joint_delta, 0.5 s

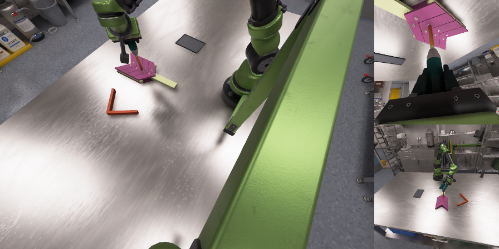R joints -37 24 -6 99 -67 66 88, 465 125 938, 49 -47 -73, 71 71 1, 35. Camera 11 450 1282, 21 -34 -92, -85 -52 0

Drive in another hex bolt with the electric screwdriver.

R520504526502493506502467
